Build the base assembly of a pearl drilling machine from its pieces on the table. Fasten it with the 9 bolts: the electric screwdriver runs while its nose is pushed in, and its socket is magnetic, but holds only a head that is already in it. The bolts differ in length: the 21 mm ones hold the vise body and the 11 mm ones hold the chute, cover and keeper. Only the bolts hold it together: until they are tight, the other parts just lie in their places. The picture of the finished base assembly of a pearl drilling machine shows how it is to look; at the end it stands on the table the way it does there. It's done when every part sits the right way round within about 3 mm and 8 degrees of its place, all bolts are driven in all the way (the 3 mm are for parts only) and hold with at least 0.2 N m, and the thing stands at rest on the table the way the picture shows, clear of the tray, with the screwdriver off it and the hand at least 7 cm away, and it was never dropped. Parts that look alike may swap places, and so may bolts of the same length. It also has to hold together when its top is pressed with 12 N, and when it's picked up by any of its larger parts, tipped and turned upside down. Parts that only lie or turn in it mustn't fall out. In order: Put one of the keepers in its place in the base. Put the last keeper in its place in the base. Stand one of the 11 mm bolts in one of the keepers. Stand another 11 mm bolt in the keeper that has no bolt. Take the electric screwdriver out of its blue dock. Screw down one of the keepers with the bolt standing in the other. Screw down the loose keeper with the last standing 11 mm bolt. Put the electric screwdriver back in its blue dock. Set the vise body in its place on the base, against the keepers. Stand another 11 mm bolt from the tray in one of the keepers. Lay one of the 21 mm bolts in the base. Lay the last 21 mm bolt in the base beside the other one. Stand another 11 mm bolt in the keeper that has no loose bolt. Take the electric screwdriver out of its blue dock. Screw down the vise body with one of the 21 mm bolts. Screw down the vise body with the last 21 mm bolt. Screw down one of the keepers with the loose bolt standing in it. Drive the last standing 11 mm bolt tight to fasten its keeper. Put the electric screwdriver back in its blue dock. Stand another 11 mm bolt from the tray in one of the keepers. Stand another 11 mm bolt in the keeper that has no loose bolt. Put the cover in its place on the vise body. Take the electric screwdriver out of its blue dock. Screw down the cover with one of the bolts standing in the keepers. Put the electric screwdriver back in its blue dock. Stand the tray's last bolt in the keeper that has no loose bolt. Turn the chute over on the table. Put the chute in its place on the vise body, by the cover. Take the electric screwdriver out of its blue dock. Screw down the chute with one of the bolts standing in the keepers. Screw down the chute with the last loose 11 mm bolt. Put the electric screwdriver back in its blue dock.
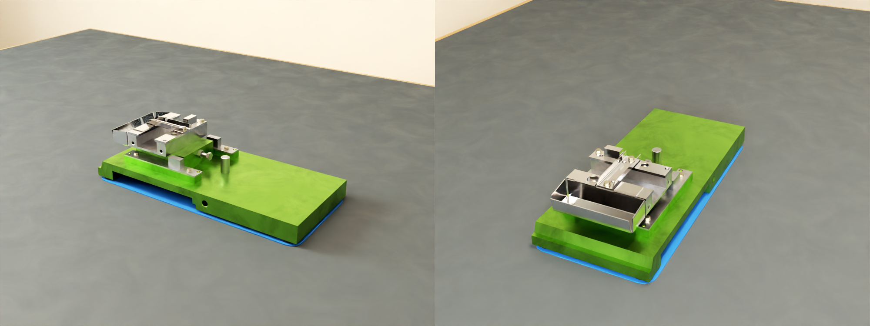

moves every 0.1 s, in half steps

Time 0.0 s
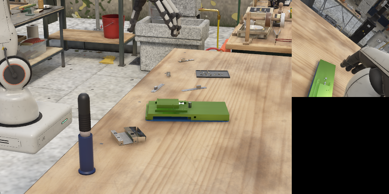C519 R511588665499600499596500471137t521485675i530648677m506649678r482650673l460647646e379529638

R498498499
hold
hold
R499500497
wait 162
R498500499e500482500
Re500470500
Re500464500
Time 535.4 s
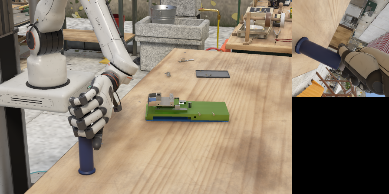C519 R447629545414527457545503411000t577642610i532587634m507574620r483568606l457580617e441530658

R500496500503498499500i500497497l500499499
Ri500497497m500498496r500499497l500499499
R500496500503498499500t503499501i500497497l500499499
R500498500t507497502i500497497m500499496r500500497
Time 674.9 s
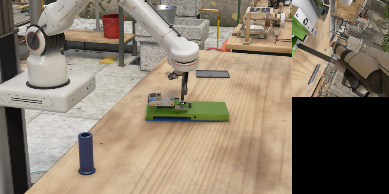C519 R552621674568529568429500571000t593635613i531549592m508549579r483549574l460556585e462543660

hold
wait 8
R496504500
hold
hold
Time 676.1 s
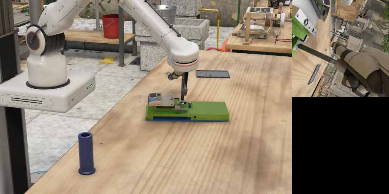C519 R552621674568528568429501571000t593635613i531549592m508549579r483549574l460556585e462543660

R497504501
hold
hold
hold
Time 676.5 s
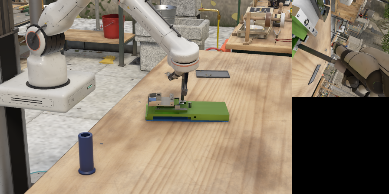C519 R552621674568529568429501571000t593635613i531549592m508549579r483549574l460556585e462543660

R496504500
hold
hold
R497504501l500500499
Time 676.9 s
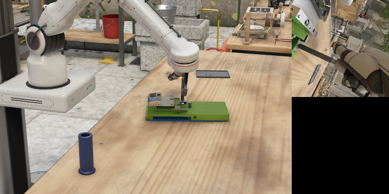C519 R552622674568529568429501571000t593635613i531549592m508549579r483549574l460556585e462543660

hold
hold
Rl500500498
R496504500
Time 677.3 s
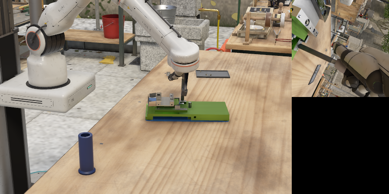C519 R552622674568529568429501571000t593635613i531549592m508549579r483549574l460555584e462543660

hold
hold
R497504501
hold
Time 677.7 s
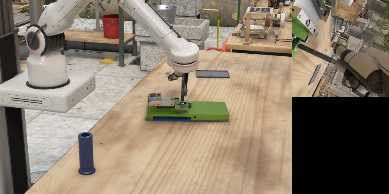C519 R552622674568529568429501571000t593635613i531549592m508549578r483549573l460555584e462543659

hold
hold
R497504501
hold
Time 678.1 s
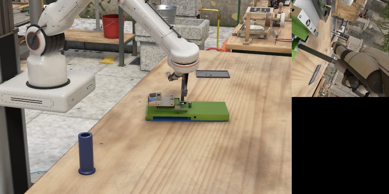C519 R552622674568529568429501571000t593635613i531549592m508549579r483549573l460555584e462543659

R496504500
hold
R497504501
hold
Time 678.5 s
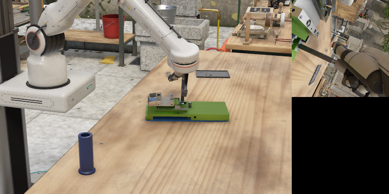C519 R552622674568529568429501571000t593635613i531549592m508549579r483549574l460555584e462543659

hold
R497504501i501501495
hold
R496504500501500498500
hold
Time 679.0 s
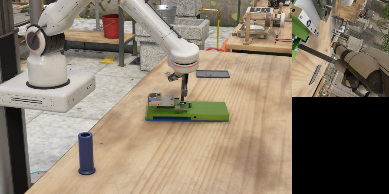C519 R552622674568529568429501571000t593635613i531549592m508549579r483549573l460555584e462543659

Rr500502497
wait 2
R497506501
hold
Ri500501496
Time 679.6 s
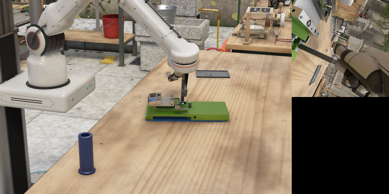C519 R552623674568529568429501571000t593635613i531549592m508549578r483549573l460555584e463543660

hold
R496504498
hold
hold
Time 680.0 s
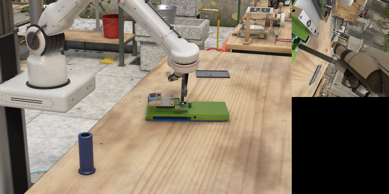C519 R552623674568529568429501571000t593635613i531549592m508549578r483549573l460555584e463544659

hold
R497496501
R497486501
R497480501
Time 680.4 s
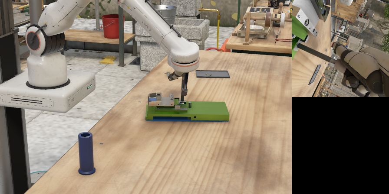C519 R552621674568529568429500571000t593635613i531549592m508549578r483549573l460555584e462543660

R499474502
R497478501
R497490501
hold
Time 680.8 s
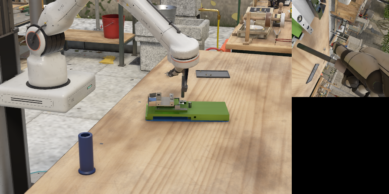C519 R552618674568528568429501571000t593635613i531549592m508549578r483549573l460555584e461542660

hold
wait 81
R500496500
R500488494498508504500
R504478484500520506500
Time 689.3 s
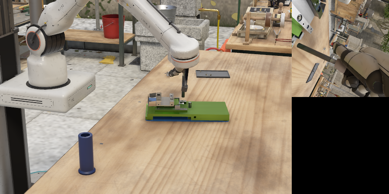C519 R553617674569528566431500572000t593635613i531549592m508549578r483549573l460555584e461541660

R510478476501528509500
R516490472503532512500
R519496471505534515500
R517498470505536515500
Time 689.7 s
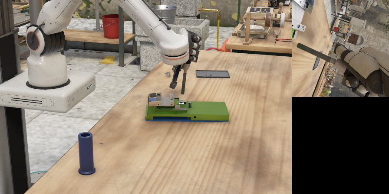C519 R557615667580533550449493586000t593635613i531549592m508549578r483549573l460555584e455537661

R514500471503536514500
R512504471502536516500
R511502468502536516500
R510502467500536515500
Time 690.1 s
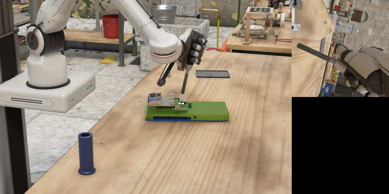C519 R561617659587540529475486596000t593635613i531549592m508549578r483549573l460555584e450533663

R505502467500536515500
R502502468500534515500
R501502468500536515500
R501502468500536515500
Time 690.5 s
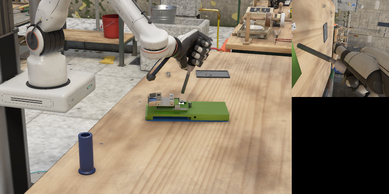C519 R563619651587550506502483599000t593635613i531549592m508549578r483549573l460555584e445528667

R498504469498536514500
R499506467497538516500
R495504470497536516500
R491500470498536514500l500500498
